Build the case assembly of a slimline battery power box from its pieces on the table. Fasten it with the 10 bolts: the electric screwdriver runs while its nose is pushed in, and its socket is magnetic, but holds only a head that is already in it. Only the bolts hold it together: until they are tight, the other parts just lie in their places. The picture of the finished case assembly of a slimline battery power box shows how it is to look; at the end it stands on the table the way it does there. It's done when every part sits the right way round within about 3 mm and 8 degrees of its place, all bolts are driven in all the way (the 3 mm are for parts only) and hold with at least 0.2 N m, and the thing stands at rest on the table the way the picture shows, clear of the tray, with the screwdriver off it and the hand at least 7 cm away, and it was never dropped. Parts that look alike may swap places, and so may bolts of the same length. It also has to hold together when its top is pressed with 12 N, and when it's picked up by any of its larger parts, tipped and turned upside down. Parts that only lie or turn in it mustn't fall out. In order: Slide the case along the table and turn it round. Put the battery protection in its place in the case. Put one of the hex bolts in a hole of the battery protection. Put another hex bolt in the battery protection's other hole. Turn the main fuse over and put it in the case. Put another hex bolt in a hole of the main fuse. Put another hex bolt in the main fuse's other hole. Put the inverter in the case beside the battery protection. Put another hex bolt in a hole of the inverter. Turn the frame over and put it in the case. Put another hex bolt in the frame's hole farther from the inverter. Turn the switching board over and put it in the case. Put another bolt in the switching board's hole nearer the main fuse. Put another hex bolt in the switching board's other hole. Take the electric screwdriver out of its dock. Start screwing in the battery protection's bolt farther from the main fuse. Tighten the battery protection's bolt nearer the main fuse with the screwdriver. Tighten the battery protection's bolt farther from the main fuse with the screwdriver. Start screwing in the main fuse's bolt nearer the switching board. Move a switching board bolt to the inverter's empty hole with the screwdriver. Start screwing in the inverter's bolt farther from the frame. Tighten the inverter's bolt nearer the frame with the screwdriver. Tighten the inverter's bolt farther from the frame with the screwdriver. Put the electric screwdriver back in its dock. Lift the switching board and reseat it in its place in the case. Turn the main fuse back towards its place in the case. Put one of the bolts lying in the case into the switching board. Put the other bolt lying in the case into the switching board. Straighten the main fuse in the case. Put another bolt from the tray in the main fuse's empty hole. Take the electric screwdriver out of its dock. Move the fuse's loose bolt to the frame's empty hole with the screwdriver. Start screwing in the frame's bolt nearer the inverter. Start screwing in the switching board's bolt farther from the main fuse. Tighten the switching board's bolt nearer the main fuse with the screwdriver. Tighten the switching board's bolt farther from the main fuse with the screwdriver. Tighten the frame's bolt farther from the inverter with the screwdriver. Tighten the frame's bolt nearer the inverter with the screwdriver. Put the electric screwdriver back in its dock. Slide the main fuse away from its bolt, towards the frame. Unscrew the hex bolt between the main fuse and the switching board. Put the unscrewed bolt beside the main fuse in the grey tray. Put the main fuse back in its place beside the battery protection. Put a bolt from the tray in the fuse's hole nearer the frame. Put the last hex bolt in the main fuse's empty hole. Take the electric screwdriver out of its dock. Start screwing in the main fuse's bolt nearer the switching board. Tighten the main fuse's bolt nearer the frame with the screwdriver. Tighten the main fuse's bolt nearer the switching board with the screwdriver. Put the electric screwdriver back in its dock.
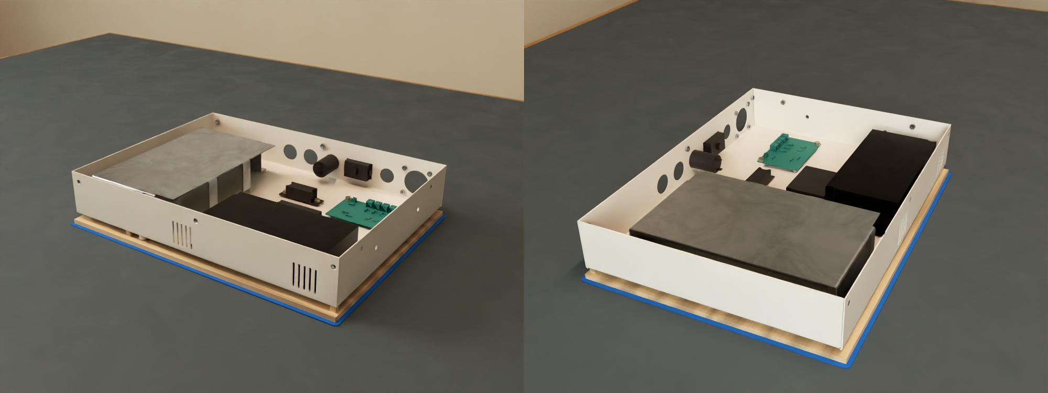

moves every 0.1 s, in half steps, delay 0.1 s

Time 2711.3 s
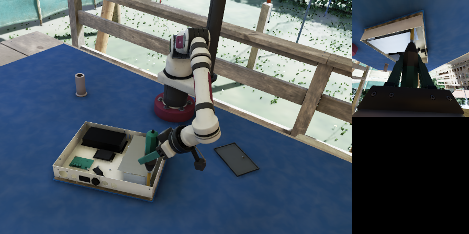C536 R494661421444575535446499416034

hold
hold
hold
hold
hold
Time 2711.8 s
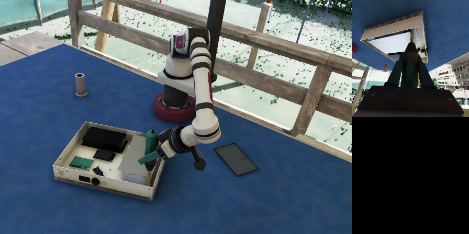C536 R494661421444575535446499416034

hold
hold
hold
hold
hold
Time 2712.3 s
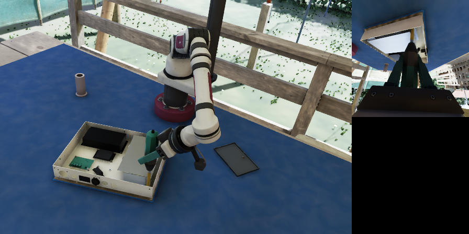C536 R494661421444575535446499416034

hold
R499498504
hold
hold
hold
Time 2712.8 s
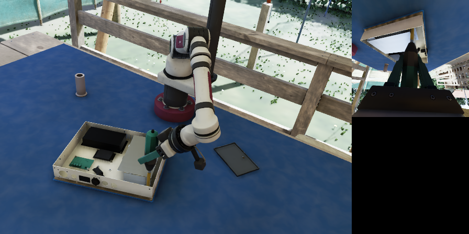C536 R494661421444575535446499416034

hold
hold
R500498503
R502498501
R503498502
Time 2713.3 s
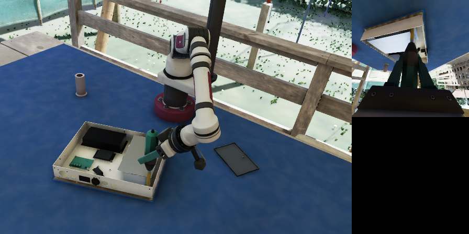C536 R494661421444575535446499416034

R503494502
R502488501
R502488501
R500492503
hold
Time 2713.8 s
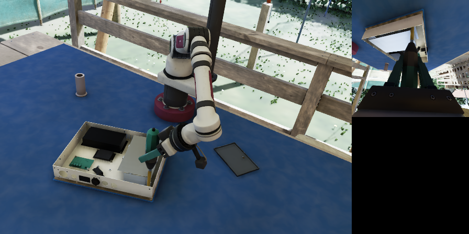C536 R495659421444575535446499416034

hold
hold
hold
hold
hold
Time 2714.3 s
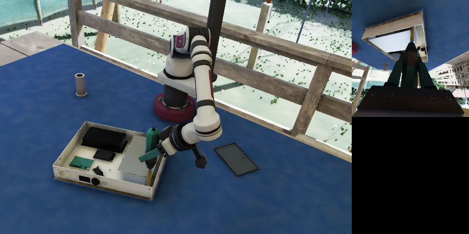C536 R495659421444575535446499416034

R494494501
R486486502
R474482501
R463486500
R461490499500502500500
